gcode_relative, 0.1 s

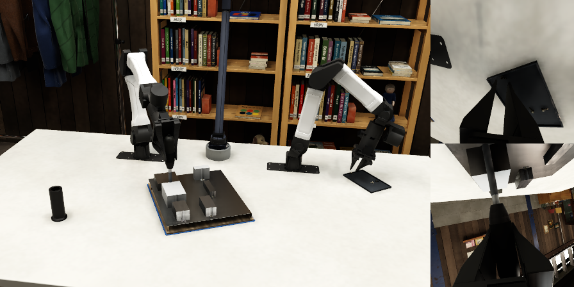R 379 -107 160, 78 46 -43, -51 86 0, 32. L 82 525 30, 11 -30 -95, 14 95 -28, 18. Camera 1689 208 791, -91 -12 -40, -14 99 2

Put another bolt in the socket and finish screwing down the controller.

T1 G91 G1 X0.0 Y0.0 Z0.0 A0.0 B0.0 C0.0 S22.4
T2 G91 G1 X-0.1 Y-0.7 Z-1.6 A0.1 B0.2 C0.6 S18.5
